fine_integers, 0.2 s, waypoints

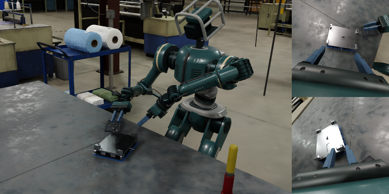R 460 -218 92, 76 37 -53, 30 -93 -23, 30. L 518 61 208, 24 -63 -74, -94 -35 0, 90. Base. Camera 1496 991 816, -68 -65 -34, -70 72 3
45952,-21759,9182,-24687,-2235,-12835,3044,51837,6053,20835,21431,-14817,8209,9000,0,0,0

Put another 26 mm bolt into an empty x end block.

45232,-23662,9138,-25425,-146,-10114,2745,51842,6038,20831,21432,-14818,8206,9000,0,-1,0
